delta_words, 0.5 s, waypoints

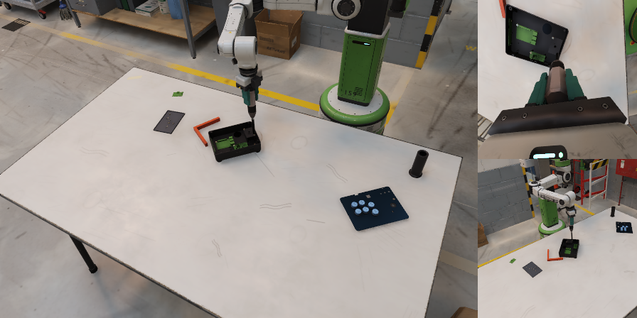R -35 899 1166, 0 100 0, 72 0 70, 33. Base. Camera 1897, -7 73 68, 100 9 0

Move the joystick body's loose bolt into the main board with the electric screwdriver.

R right 1 down 1 ccw 7 close 33 B500500500
